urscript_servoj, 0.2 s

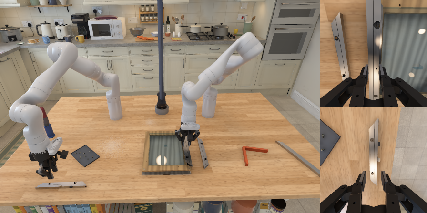R joints -19 50 -5 67 4 63 105, 635 -504 104, -1 0 -100, 100 2 -1, 36. L joints -7 49 -58 108 52 53 104, 433 122 75, 1 -2 -100, 0 -100 2, 23. Camera 1246 -21 798, -86 1 -52, 2 100 -2
servoj([-0.3375, 0.8793, -0.0834, 1.1638, 0.0695, 1.1061, 1.8376]) # right
rq_move(147) # right
servoj([-0.1288, 0.8583, -1.0041, 1.8866, 0.9126, 0.9204, 1.8226]) # left
rq_move(187) # left

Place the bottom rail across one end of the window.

rq_move(149) # right
servoj([-0.1190, 0.8669, -0.9929, 1.8925, 0.9262, 0.9050, 1.8099]) # left
rq_move(255) # left
